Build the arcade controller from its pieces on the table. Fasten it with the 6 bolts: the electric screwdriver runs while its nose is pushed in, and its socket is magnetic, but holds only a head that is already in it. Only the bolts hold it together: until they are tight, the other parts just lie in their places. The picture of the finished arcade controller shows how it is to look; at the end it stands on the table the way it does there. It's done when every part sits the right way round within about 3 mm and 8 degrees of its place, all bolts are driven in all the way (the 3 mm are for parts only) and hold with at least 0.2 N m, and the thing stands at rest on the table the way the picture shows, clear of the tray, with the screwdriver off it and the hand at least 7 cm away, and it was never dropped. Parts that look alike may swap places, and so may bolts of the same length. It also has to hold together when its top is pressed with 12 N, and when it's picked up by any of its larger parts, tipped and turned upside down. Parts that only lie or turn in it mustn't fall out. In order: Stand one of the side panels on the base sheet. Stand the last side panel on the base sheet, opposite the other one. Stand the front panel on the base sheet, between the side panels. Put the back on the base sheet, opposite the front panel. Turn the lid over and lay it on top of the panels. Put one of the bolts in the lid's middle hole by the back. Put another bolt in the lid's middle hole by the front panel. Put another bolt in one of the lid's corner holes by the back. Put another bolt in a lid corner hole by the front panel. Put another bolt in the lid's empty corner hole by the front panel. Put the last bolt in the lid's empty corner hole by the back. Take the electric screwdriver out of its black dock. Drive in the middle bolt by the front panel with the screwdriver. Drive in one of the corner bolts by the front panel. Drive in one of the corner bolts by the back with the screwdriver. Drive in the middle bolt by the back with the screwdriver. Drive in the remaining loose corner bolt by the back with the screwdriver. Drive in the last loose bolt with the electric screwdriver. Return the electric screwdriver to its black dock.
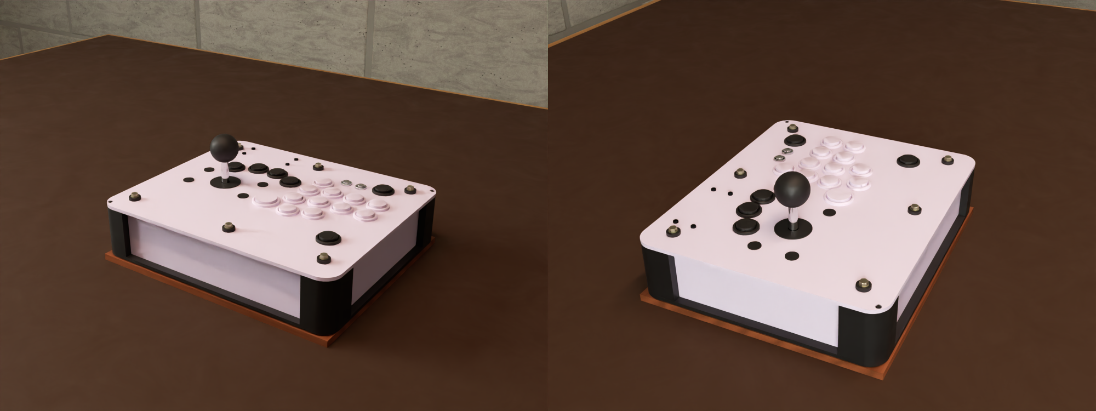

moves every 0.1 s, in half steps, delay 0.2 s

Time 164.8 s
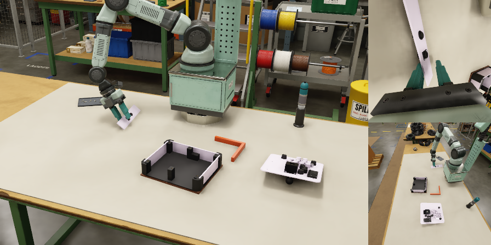C527 R436702655548587485584450479025e432575682

hold
hold
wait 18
R500494500
R499486498
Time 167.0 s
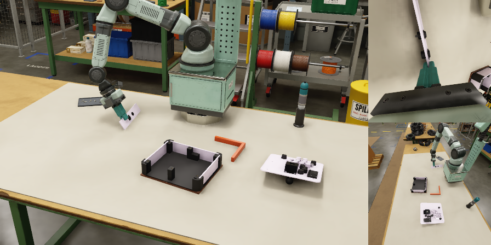C527 R436702655548587485584450479003e432575682

R502476490503502501500
R508466480505508502500
R513462469508514503500
R516462456513520503500
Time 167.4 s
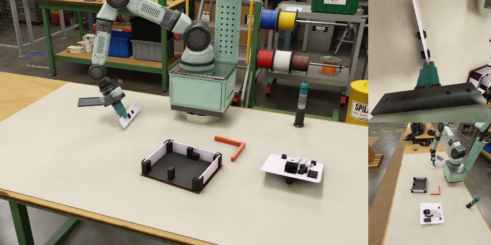C527 R436698653547587486584451477003e433573681

R522466442515524503500
R527470430516528505500
R530474426517532507500
R532478427517534507500
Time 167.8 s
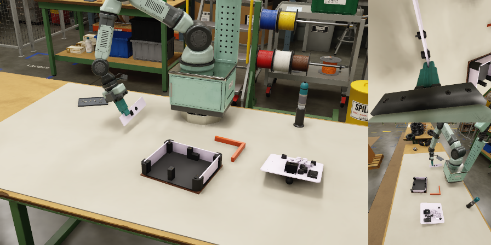C527 R440691643543590487580456460003e439564673

R533480429517534507500
R529482429517532507500
R526484428514532506500
R527484430514534506500
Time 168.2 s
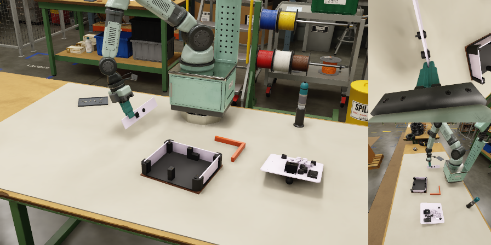C527 R447686627535593490569467436003e447557658

R530482426514534509500
R528482423514534509500
R528482423513534507500
R527486425511534508500
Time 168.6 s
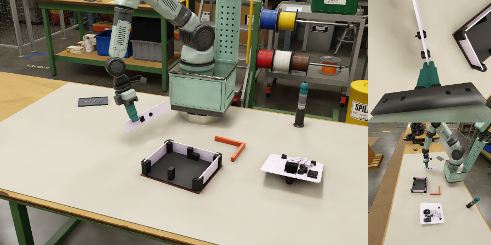C527 R453683612527596492553478418003e458553643

R530490426512534510500
R530492428510534511500
R533494429509536509500
R533498429509536509500
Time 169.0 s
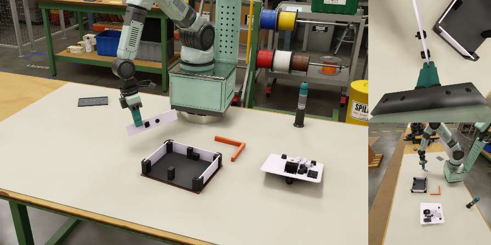C527 R459680596519598495531489406003e472551630

R530498428509534509500
R527498430507534510500
R522498430505534511500
R521500428505536511500
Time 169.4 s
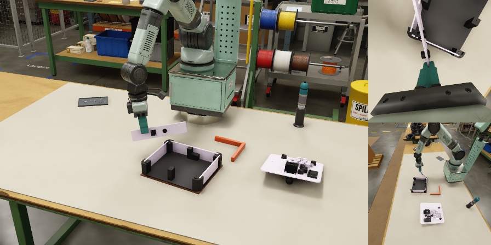C527 R466679580512599498506497400003e487553618

R523500427505536511500
R526500428505536511500
R527504430504534512500
R525510435503532510500
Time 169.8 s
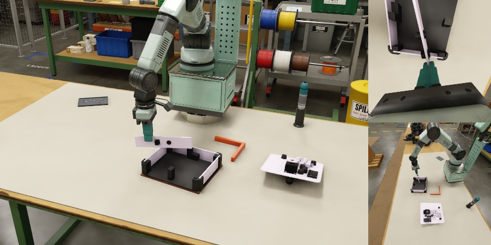C527 R471679565504600500479501402003e500559609

R522518446502528508500
R518524457502524508500
R514526470501516506500
R509526482499508503500
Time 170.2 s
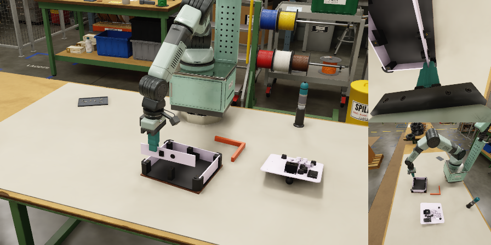C527 R476682552497600503458501409003e512568602

R503516492
R501506497
hold
hold
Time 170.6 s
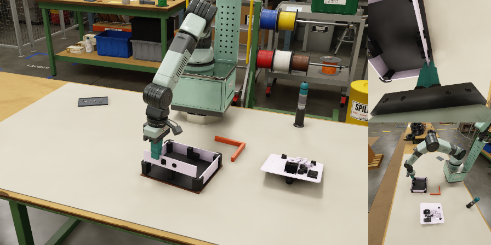C527 R477686549495600503453500412003e515574598

R500500500
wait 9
R500502500
R499504498
R500504500
R501502502500502500500
R502502499
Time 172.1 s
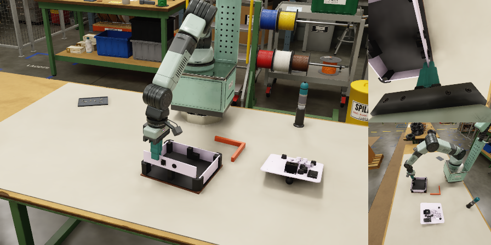C527 R477687548495600503453500412003e515575598

R500502496
R499502498
R501502502
R503502501
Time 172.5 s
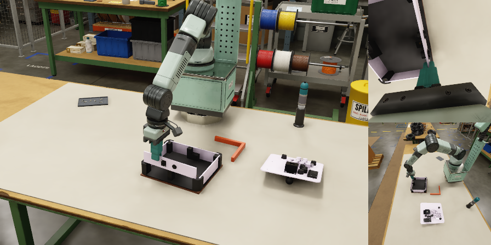C527 R477687548495600503452500412003e515575598

R505502497
R505504497
R502504499
R502504499499500498500
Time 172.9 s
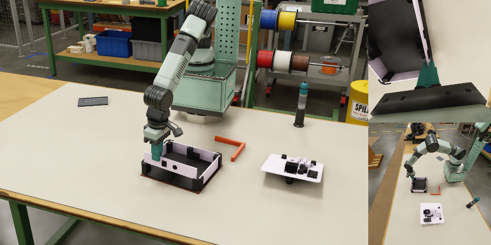C527 R478688548495600503452500412003e515575598

hold
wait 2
R501500497
hold
R500500496499498498500
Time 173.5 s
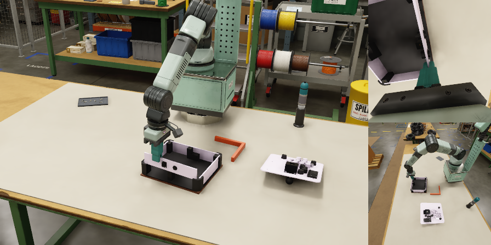C527 R478688548495600503452500412003e515576598

hold
hold
R502500499498500501500
R503500501498502501500
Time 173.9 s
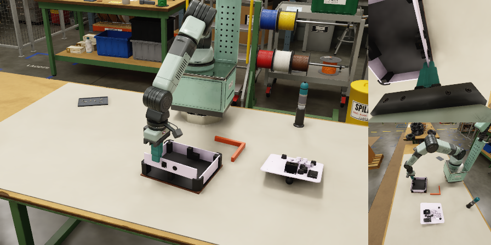C527 R478688548496600503453501412003e514576597

R504500503
R501502502499500498500
R500504500498500496500
R497504499
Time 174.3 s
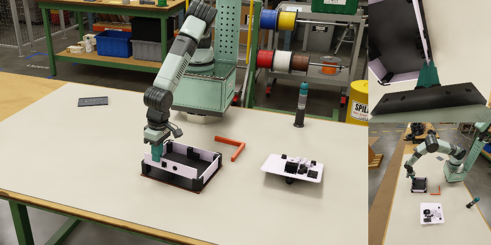C527 R478689548495600503452500412003e515576597

R497504499498500496500
hold
hold
hold
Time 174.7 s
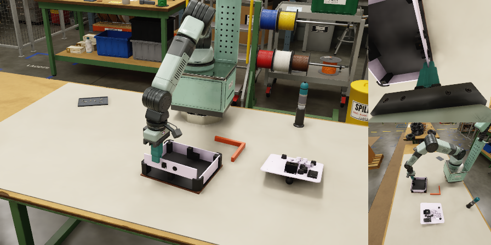C527 R478689548497600502452500412003e513576597

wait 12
R500504500
R501510502
R503520501
R503528501
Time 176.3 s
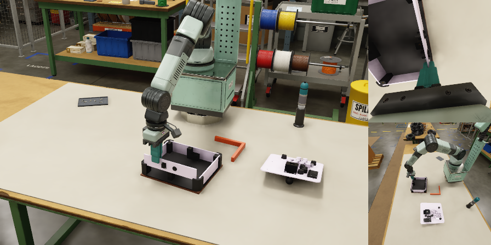C527 R478690548498600501452500412003e512576597

R502530499
R502526499
R502520499
R501514497
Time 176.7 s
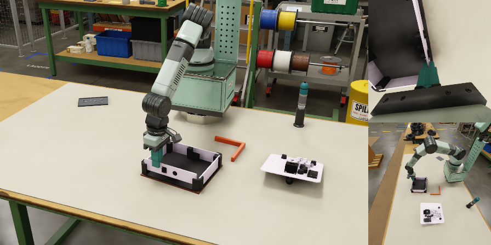C527 R478695548498600501452500412003e512579596

R501508497
R501504497
R502502499
hold
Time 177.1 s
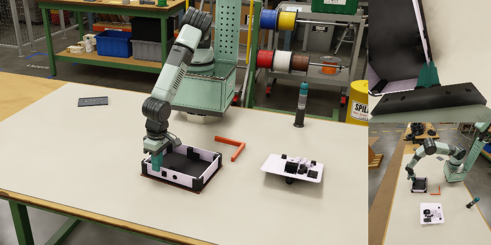C527 R478698548498600501452500412003e511582595

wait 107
R502500499500500500517
hold
hold
hold
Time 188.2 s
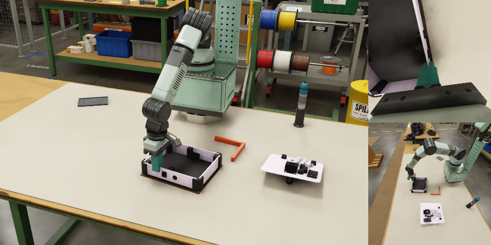C527 R478699548498600501452500412003e511582595

hold
hold
R498494501
R498486501
R503474501
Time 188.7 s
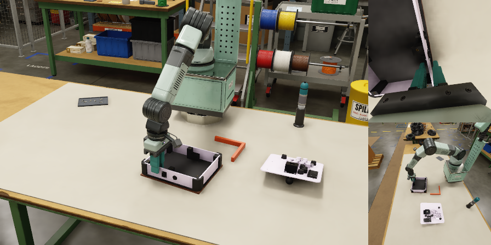C527 R478699548498600501452500412020e511582595

R508464498
R521458496
R538458499498498501500
R564466501496498502500
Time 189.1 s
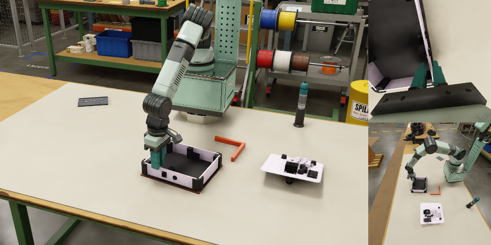C527 R479694548498600501452500412020e513578596

R584478502495498503500
R598488499495498503536
R601494500494498501500
R601498500494496501500
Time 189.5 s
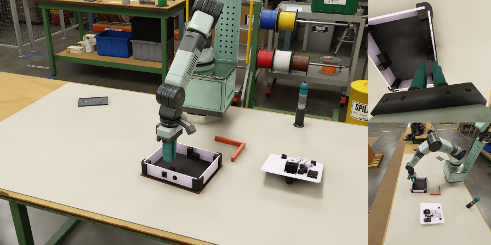C527 R491686548496600498453497412020e522571600

R601500500493496504500
R603500499493498504500
R602496497494498501500
R603496494494496501500
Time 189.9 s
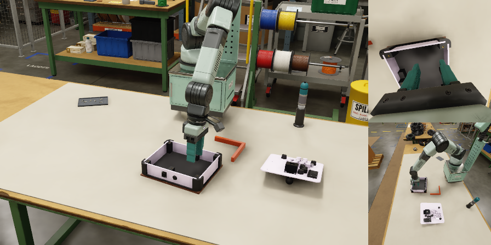C527 R513686548495600493456492411056e536568604

R608498496494496501500
R608500500495498503500
R605496502493498504500
R606494501492496502500
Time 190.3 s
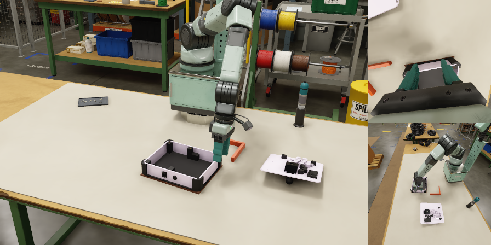C527 R536685547494599489458487410056e551568609

R607494499492496502500
R607496499495498503500
R604498501495498503500
R604496501492496502500
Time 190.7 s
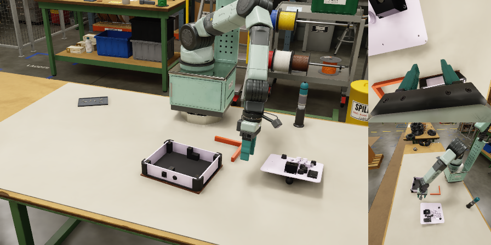C527 R559684547492598483460481410056e566571617

R604494501492496502500
R593498497494498501500
R582504498494498501500
R563512497
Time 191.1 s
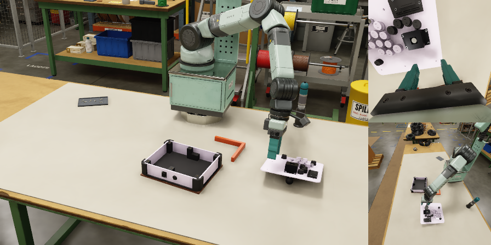C527 R581683547490597478462476411056e578577624

R546520494498498501500
R520526492
R505532493
R497532495
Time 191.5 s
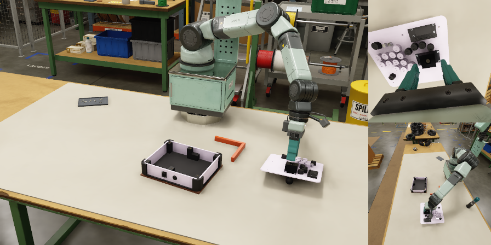C527 R595686546490596476463474411056e584585627

R495530494
R497520495
hold
R500502500
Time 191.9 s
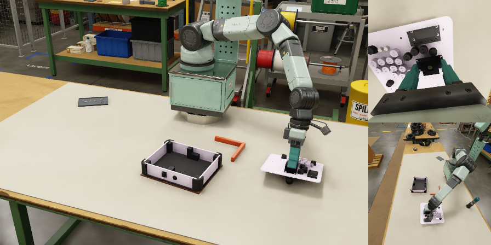C527 R595692545490596476464474411056e584590625

hold
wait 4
R500500500498500501500
hold
hold
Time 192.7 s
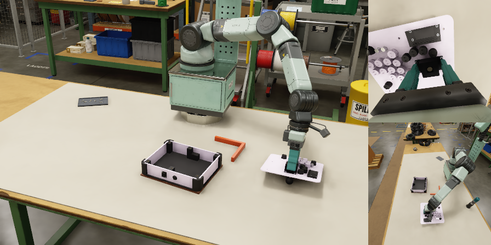C527 R595693545490596476463474411056e584591624

hold
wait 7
R500500500500500500460
R500500500500500500460
R500500500500500500460
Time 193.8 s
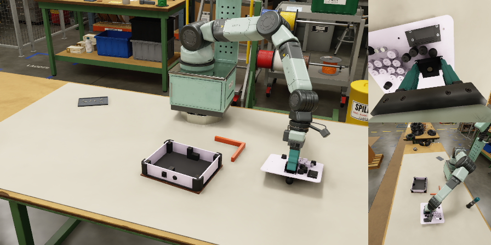C527 R595693545489596475464473411056e584591625

R500500500500500500460
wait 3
R500498500
R500494500
R500488504
R501482511502504499500
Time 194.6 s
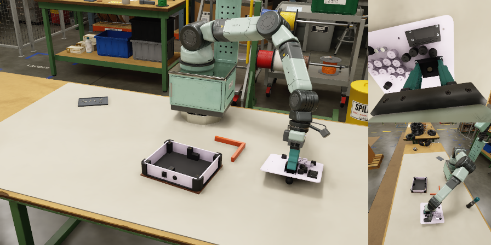C527 R595693545489596475463473411041e585591625

R503478523502510499500
R505474540502516499500
R510478562502522499500
R514488580502528499500
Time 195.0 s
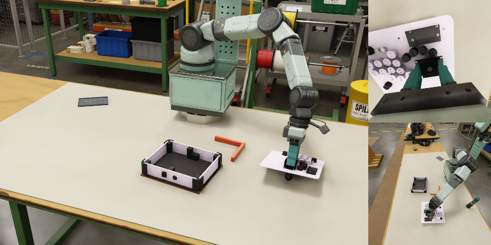C527 R595690548488596475459472413041e586589627

R517494590502532499500
R516496593502534499500e536490574
R516498588502532499500
R517502577502526499500
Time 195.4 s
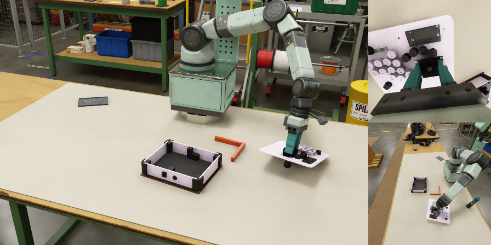C527 R598688565483596478441473424041e592584640

R513506556502520499500
R508510537502514499500
R502512521
R502512508
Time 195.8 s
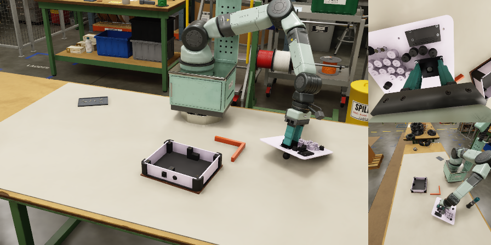C527 R601690580480596482428473436041e597583653

R503510501
R501510497500500500515
hold
R500500500
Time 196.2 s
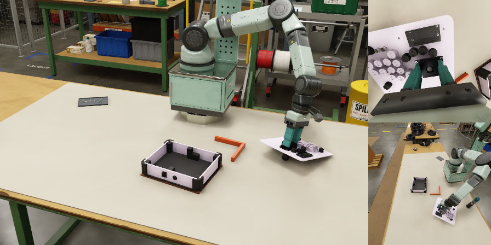C527 R601693581479596482427473437041e599585654

hold
hold
hold
R500500500
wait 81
R501494502
R504486503
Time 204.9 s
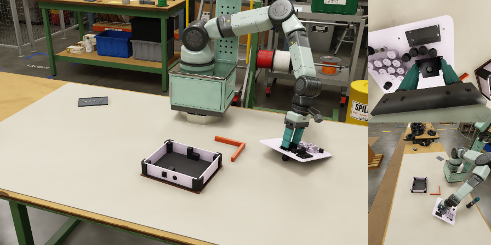C527 R601693581479596482427473437056e599586654

R506472504502500499500
R505460504503500496500
R504446503505502493500
R504428500507502487500
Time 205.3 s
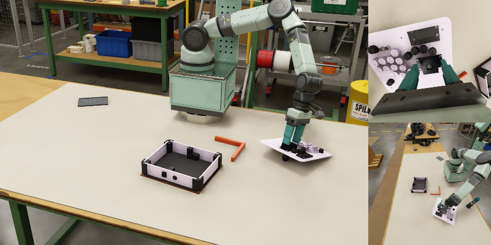C527 R602689582480596483427474437056e598584654

R500422496513502482500
R492420493517502476468
R488422490518502470500
R485432488520502469500
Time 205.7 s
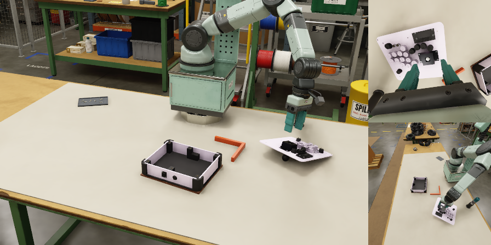C527 R602674581491599490424486437056e592571653

R486442485522502468500
R486452485524502468500
R486466487522502468500
R485474488522504468500
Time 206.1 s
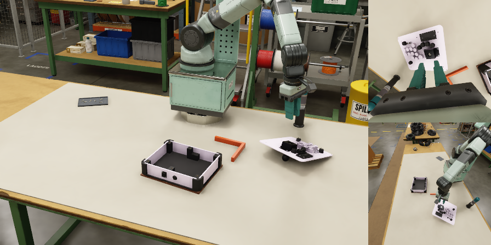C527 R599660579514599505423514438024e577557643

R486482489522504468500
R485486488521502467500
R484498486521502467500
R485508483521504467500
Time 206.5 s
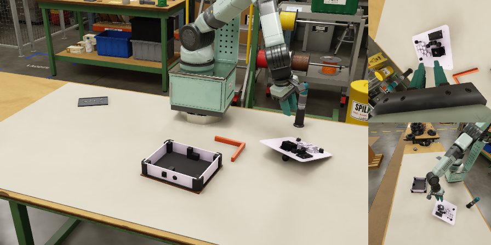C527 R596654576536591519428541444024e566554632

R486516485524504468500
R486524487522502468500
R484536486521502467500
R486542485521502467500e466572434
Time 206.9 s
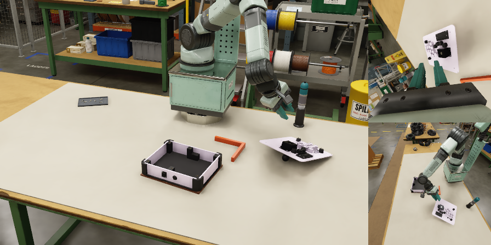C527 R593656573557575532440565454024e556559619

R483550484522504468500
R481558485522504468500
R480568483522504468500
R485574483518502470500
